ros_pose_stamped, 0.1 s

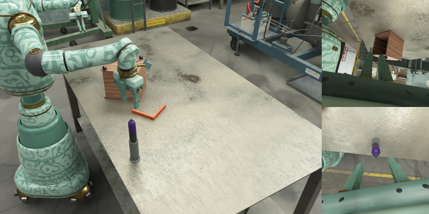R 324 -666 1067, 1 1 -100, 34 -94 0, 56. L 397 275 1008, -8 -82 -57, 100 -9 0, 13. Base. Camera 7 -1523 1711, 37 71 -59, 88 -47 -1
right_pose: {position: {x: 0.3244, y: -0.6658, z: 1.0675}, orientation: {x: -0.985, y: -0.173, z: -0.006, w: 0.002}}
right_gripper: {position: 0.0562}
left_pose: {position: {x: 0.3971, y: 0.2752, z: 1.0082}, orientation: {x: 0.654, y: 0.598, z: -0.343, w: 0.312}}
left_gripper: {position: 0.0126}
base: {forward: 0.0000, left: 0.0000, turn_left: 0.000}

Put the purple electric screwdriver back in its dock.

finished: true
